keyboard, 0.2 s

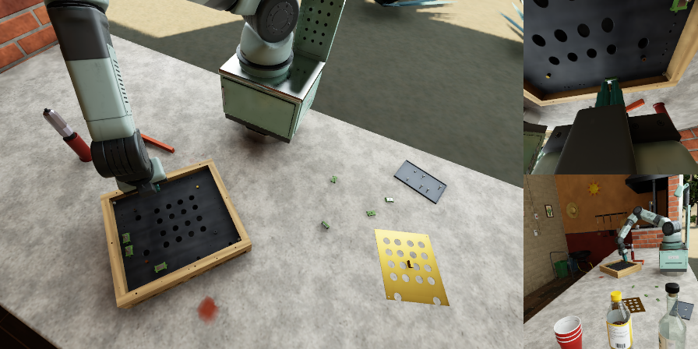R -255 562 314, -13 96 26, -89 0 -45, 6. Camera 644, 5 84 54, 100 -6 0

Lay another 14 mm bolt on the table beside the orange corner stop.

> f3 w1 x6
